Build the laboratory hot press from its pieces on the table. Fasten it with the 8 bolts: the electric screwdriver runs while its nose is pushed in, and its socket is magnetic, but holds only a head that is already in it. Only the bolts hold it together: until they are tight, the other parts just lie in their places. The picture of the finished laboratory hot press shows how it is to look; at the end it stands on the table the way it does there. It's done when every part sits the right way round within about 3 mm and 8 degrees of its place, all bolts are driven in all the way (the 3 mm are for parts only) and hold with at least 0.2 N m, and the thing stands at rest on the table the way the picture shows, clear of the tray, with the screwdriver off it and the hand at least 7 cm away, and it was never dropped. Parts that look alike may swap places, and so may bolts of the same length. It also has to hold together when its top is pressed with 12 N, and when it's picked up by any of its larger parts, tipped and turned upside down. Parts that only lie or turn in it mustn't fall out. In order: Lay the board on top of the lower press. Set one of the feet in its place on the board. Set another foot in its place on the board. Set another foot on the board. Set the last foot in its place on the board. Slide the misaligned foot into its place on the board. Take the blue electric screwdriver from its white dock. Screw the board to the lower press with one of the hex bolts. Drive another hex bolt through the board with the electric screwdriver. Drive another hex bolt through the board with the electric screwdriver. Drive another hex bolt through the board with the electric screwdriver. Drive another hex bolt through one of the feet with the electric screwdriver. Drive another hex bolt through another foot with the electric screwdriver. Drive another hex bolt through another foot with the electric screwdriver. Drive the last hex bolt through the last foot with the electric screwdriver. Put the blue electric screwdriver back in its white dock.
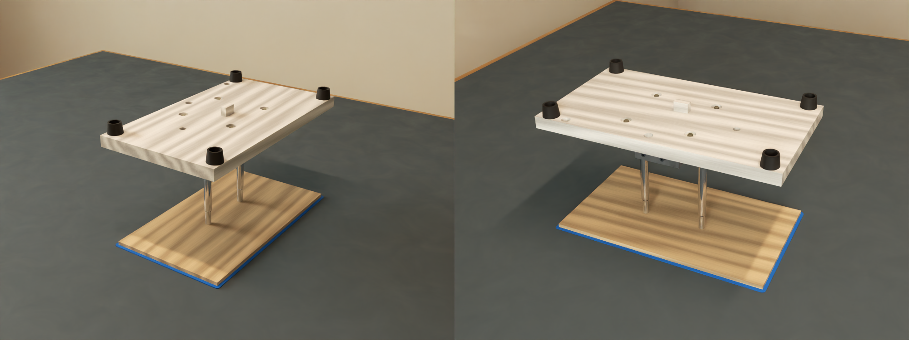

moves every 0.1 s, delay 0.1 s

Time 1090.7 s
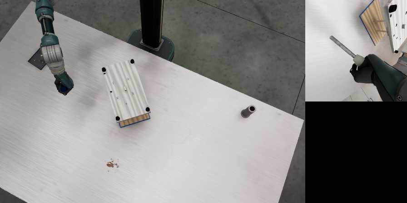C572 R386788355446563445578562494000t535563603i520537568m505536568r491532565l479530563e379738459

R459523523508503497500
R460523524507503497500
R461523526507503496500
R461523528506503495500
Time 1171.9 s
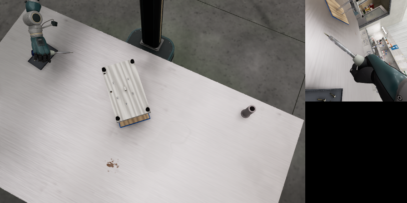C572 R363804401474585455562479424000t535564602i520538568m505537568r491532564l478531561e365742517

R544475474498488504500
R544474475498489505500r499509491
R543473476497489505500
R542473476497489506500
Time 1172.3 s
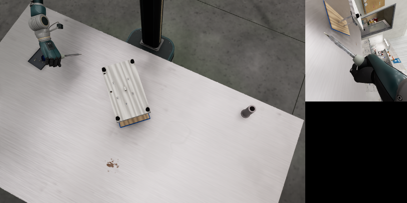C572 R380794390476582448575481436000t535564602i520538568m505537568r491532564l478531561e364741508

R542471477497489506500
R542468477496490506500i502506489
R542466478495491507500e502496473
R541465479495491507500
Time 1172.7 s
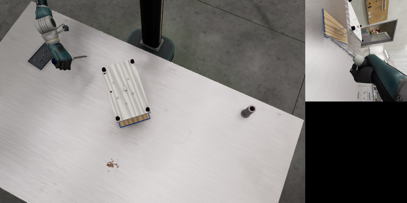C572 R397781379476576440585486449000t535564602i520538568m505537568r491532564l478531561e365741497

R540464480495491507500r498509491
R538462481494492507500
R537461481493492508500
R538462482493492508500i501507489
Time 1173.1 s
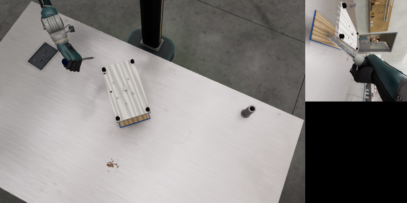C572 R412766370476568431591492460000t535564602i520538568m505537568r490532563l478531561e367739485

R540464483493493508500
R541465485492493508500r499509491
R544469486490493509500
R548474487488493510500i500506488
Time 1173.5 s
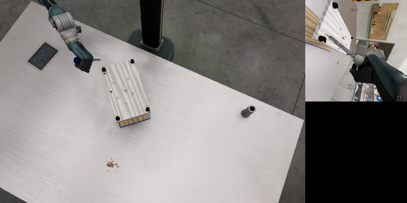C572 R429751362476556421596499471000t535564602i520538568m505537568r490532563l478531561e371737472

R551481488487493510500
R552485488485493510500
R552491492484494509500
R552498496483494508500
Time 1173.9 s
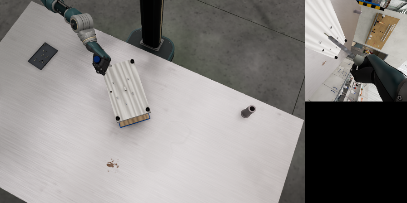C572 R449744357477534409597509479000t535564602i520538568m505537568r490532563l478531561e380741460

R545506500484495506500r500509491
R538511503486496505500
R528511504490497504500
R520509503493498502500
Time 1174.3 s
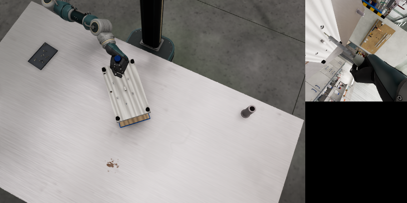C572 R465747357481514403598513483000t535564602i520538568m505536568r491532563l478531561e389754456

R512506502496499501500i501507489l500511488
hold
hold
hold
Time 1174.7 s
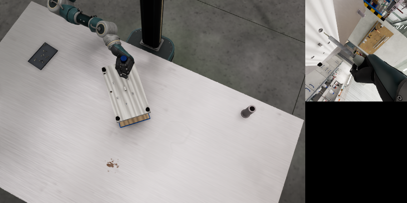C572 R468749357482510402598513483000t535564602i520538568m505536568r491532563l479531561e391757456

Rr499509491
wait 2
Rl499510488
hold
Rr498509492
hold
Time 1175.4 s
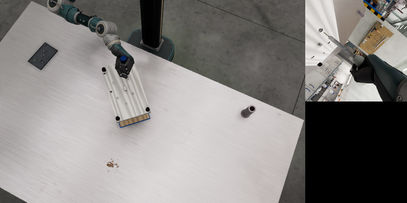C572 R468748357482510402598513483000t535564602i520538568m505536568r491532563l478531561e391757456

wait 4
Rr499509492
hold
hold
Ri502506489l499511489
Rr500509492
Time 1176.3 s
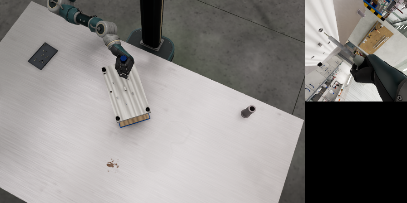C572 R468748357482510402598513483000t535564602i520538568m505536568r490532563l478531561e391757456

hold
hold
hold
Ri501507489l499510488
hold
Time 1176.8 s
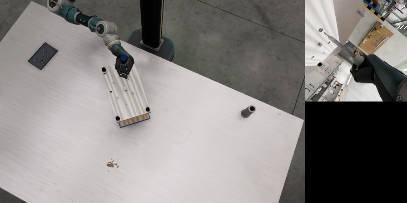C572 R468748357482510402598513483000t535564602i521538568m505537568r491532564l478531561e391757456

hold
Ri500507489r499509491
hold
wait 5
Rl500510488
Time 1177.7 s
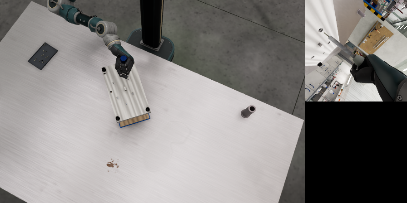C572 R468748357482510402598513483000t535564602i520538568m505537568r491532563l478531561e391757456

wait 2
Rm500507490r498509492
hold
Ri501506489
Rl500509489
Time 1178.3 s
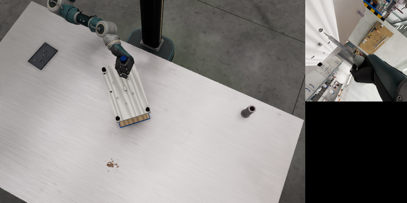C572 R468748357482510402598513483000t535564602i520538568m505537568r490532564l478531561e391757456

hold
hold
Rr499509491
hold
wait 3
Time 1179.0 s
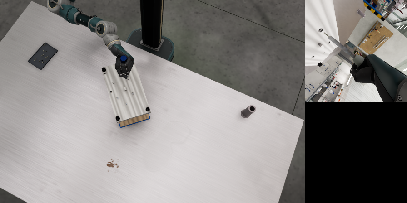C572 R468748357482510402598513483000t535564602i520538568m505537568r490532563l478531561e391757456

Rr500509491
hold
hold
Rm500506489
hold
Rr499509492
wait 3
Rm501506489
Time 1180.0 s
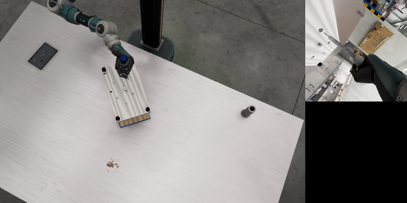C572 R468748357482510402598513483000t535564602i520538568m506537568r491532563l478531561e391757456

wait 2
R502500500
R502502500m500506489
R502504501
R501505501500500500500
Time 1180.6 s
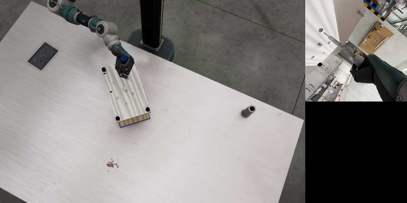C572 R468749357482510402598513483000t535564602i520538568m506537568r491532563l478531561e391758456

R501505501
R501504501
R502503501
R502502500
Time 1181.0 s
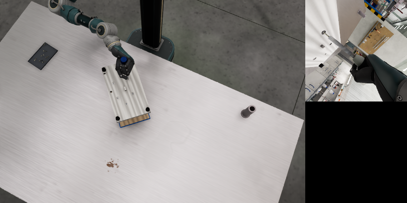C572 R468751357482510402598513483000t535564602i520538568m506537568r491532563l478531561e391759457

R502501500
R501501501r498509491
R501501501m500506489
hold
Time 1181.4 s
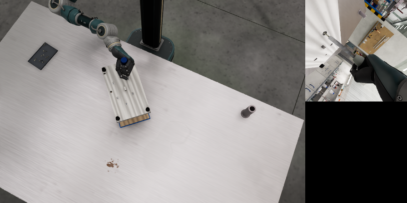C572 R468752357482510402598513483000t535564602i520538568m506537568r491532563l478531561e392760458

R502501500
R502501501
R502502501
R501502501r499509492
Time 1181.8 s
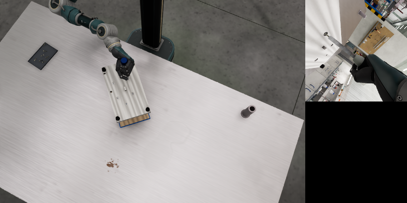C572 R468753357482510402598513483000t535564602i520538568m505537568r490532563l478531561e392760458

R501502501
R501502500
R502502500
R502502500
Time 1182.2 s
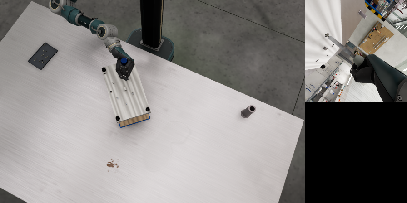C572 R468754357482510402598513483000t535564602i520538568m505537568r490532563l478531561e392761458

R501502501r500509492
R501502501
hold
hold
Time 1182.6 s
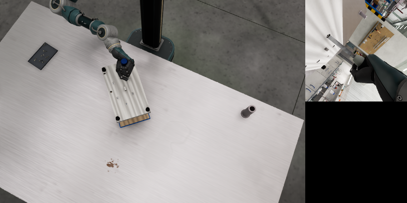C572 R468755357482510402598513483000t535564602i520538568m505537568r491532563l478531561e392762458

hold
hold
hold
hold
hold
Rr499509491
hold
Rl499509488
hold
hold
hold
Rr498509492l500509489
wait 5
Rr499509492
hold
Ri501506488
Rl501509489
hold
Rr500509492
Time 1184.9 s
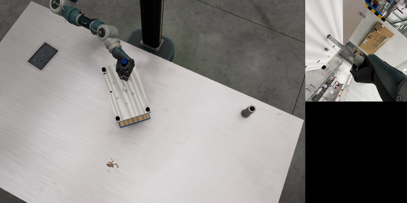C572 R468755357482510402598513483000t535564602i520538568m505537568r490532563l478531561e392762458

hold
Rl499511488
Ri501507489
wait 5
Rr499509491
hold
hold
hold
hold
Rr498509492
Ri501507490l498511488
hold
R502500500
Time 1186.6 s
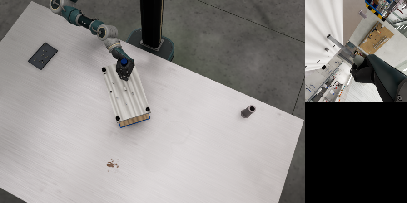C572 R468755357482510402598513483000t535564602i520538568m505537568r490532564l478531561e392762458

R502502500
R501505501500500501500l499511488
R501507501r499509491
R501507500
R501506500499500500500m500506489
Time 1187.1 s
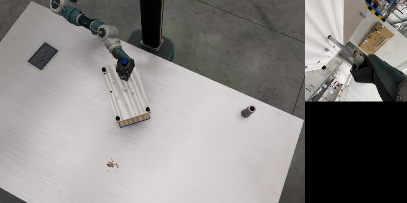C572 R468756357482509402598513483000t535564602i520538568m505537568r490532563l478531561e392762459

hold
Rr500509492
R501505500499500501500l500511488
R501506500
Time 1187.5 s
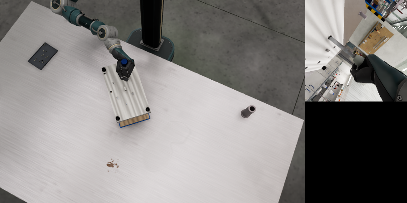C572 R468756357482509402598513483000t535564602i520538568m505537568r491532563l478531561e392762459

hold
hold
hold
hold
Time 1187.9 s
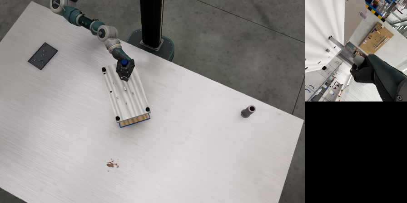C572 R468756357482509402598513484000t535564602i520538568m505537568r491532563l478531561e392762459

Ri500507489
hold
R501505500
hold
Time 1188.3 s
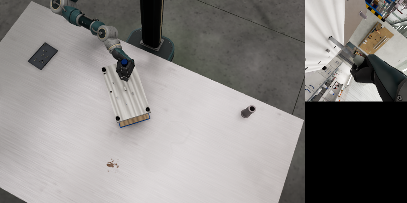C572 R468756357482509402598513484000t535564602i520538568m505537568r491532563l478531561e392762459

R501506500
hold
R501505501i501507489r499509492
hold
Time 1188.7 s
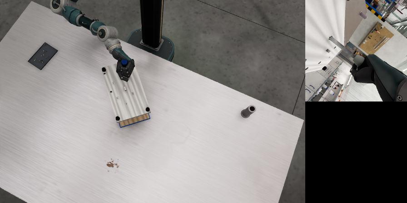C572 R468757357482510402598513484000t535564602i520538568m505537568r491532563l478531561e392762459

hold
R501505500
hold
hold
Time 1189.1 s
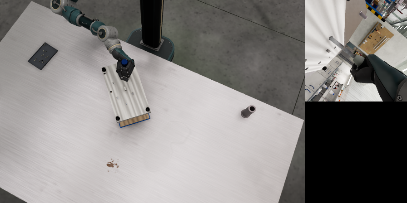C572 R468757357482509402598513484000t535564602i520538568m505537568r491532563l478531561e392762459

Ri502506489
R501506501
hold
R501505500
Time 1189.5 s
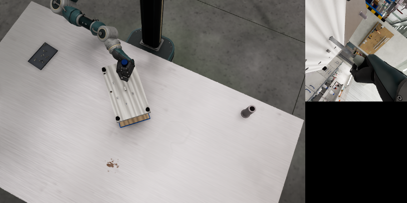C572 R468757357482509402598513484000t535564602i520538568m505537568r491532563l478531561e392763459

R501505500
Ri501507489
hold
hold
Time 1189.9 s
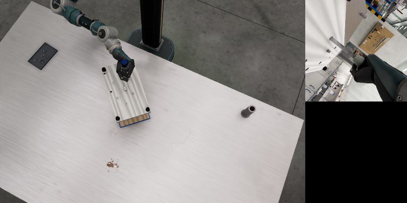C572 R468757357482510402598513484000t535564602i520538568m505537568r491532563l478531561e392763459

hold
R501506500
Rl499511488
Ri500507489
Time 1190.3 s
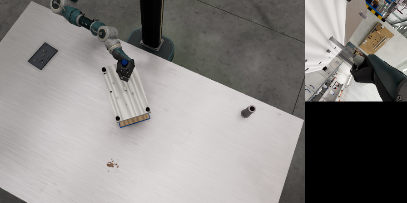C572 R468757357482510402598513484000t535564602i520538568m505537568r491532563l478531561e393763459

Rr499509491
hold
hold
hold
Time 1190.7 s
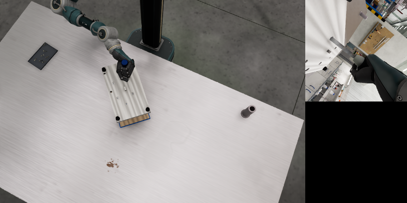C572 R468757357482510402598513484000t535564602i520538568m505537568r491532563l478531561e393763459

R501505501m501506490
hold
hold
R501506500i501507489
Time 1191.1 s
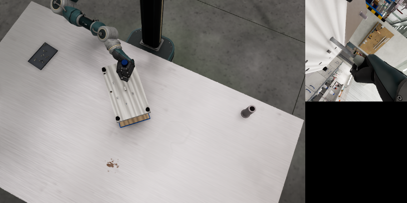C572 R468757357482509402598513484000t535564602i520538568m506537568r491532563l478531561e393763459

hold
hold
hold
hold
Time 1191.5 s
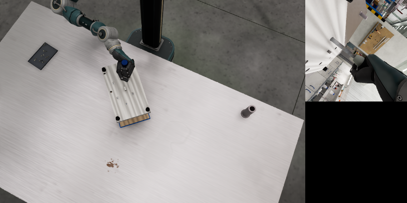C572 R468758357483510402598513484000t535564602i520538568m506537569r491533564l478532561e392763459

Rm500506489
hold
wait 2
Rl499510487
Ri502507489e500505503
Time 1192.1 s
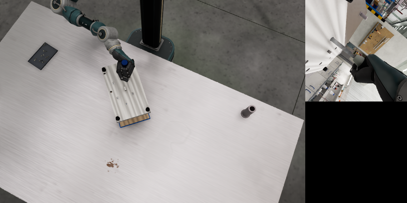C572 R468758357483510402598513484000t535564602i520538568m505537568r491533564l478531561e393763459

hold
hold
Ri501507489
hold
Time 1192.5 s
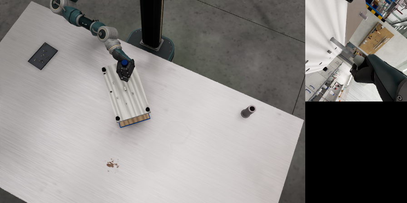C572 R468758357483510402598513484000t535564602i520537568m505537568r491532563l478531561e392762459

hold
hold
Rm500506488
hold
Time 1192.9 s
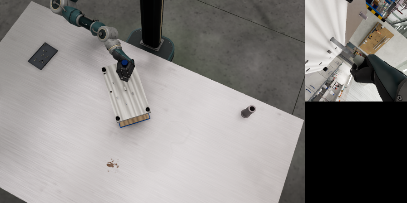C572 R468758357483510402598513484000t535564602i520537568m505537568r491532563l478531561e392762459

hold
hold
hold
Ri500507490l500511487
hold
hold
hold
hold
hold
hold
Ri501507490m501506489
hold
hold
hold
hold
hold
hold
hold
Rm500506489
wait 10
Rl499510487
hold
R500502501
R500499501499501500500
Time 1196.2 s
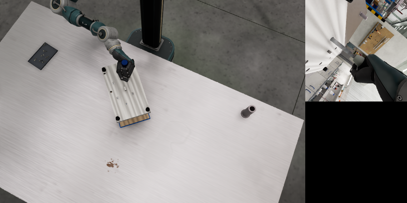C572 R468758357483510402598513484000t535564602i520538568m505537568r491532563l478531560e392762459

R500497501500501500500
R501495501
R501493501
R501489501i501507489
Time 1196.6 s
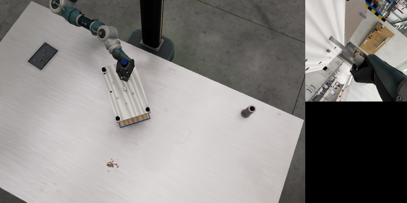C572 R468757357482510402598513483000t535564602i520538568m506537568r491532563l478531560e392762459

R501485501
R502486501
R502485500
R502486500l500511488
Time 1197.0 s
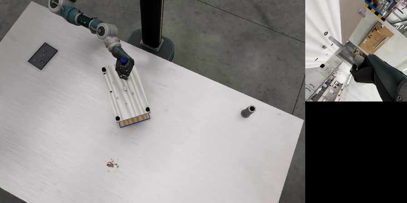C572 R468751357482509402598513483000t535564602i520538568m506537568r491532563l478531560e391758457

R501490501
hold
Rr499509492
hold
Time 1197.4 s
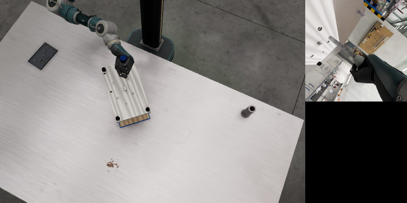C572 R468748357482509402598513483000t535564602i520538568m506537568r491532563l478531561e390757456

Rm500506489
R502500500
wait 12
Rl499511488
hold
hold
hold
hold
hold
hold
hold
hold
Rr499509491
hold
hold
Rl499510487
hold
hold
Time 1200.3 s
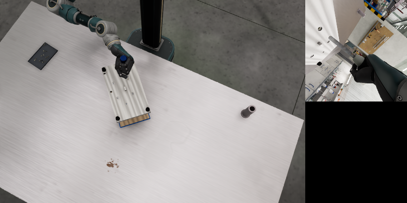C572 R468748357482509402598513483000t535564602i520538568m505537568r491533563l478531561e391757456

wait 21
Rl500511488
hold
hold
hold
hold
hold
hold
hold
hold
hold
hold
Rl499510488
hold
hold
hold
hold
hold
Ri500507490
hold
hold
hold
hold
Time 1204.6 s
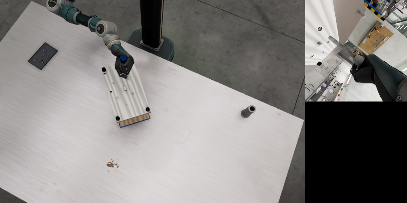C572 R468748357482509402598513483000t535564602i520538568m505537568r490532563l478531561e391757456

hold
hold
Ri501507489
hold
hold
hold
hold
hold
Rr500509491
hold
hold
Rr499509491
hold
Ri501507489
hold
hold
hold
Rl500511487
hold
hold
hold
hold
hold
hold
hold
hold
Rl499510488
Rr498509491
hold
hold
hold
hold
hold
Rr499509492
hold
hold
hold
Rr500509491
hold
hold
hold
hold
hold
hold
hold
hold
Ri501507490r499509491
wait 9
Rr498509492
hold
hold
hold
Rr499509491
hold
hold
hold
hold
hold
hold
Rr500509491
hold
hold
Rl500511487
hold
hold
hold
hold
Rr499509491
hold
Ri500507490
hold
hold
hold
hold
Rl499511488
Rr498509492
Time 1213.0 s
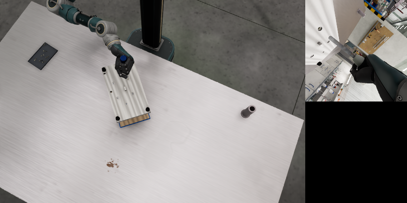C572 R468748357482509402598513483000t535564602i520538568m505537568r491532563l478531561e391757456

hold
Ri501507490
hold
Rr499509491
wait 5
Rr500509491
Rm501506489l499510487
hold
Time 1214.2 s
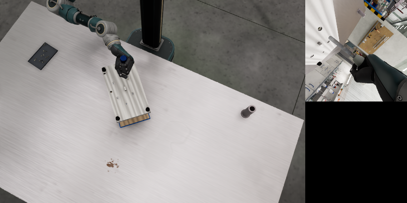C572 R468748357482509402598513483000t535564602i520538568m506537568r491532563l478531561e391757456

hold
hold
Ri501507489m500506489
hold
hold
hold
Rr499509492
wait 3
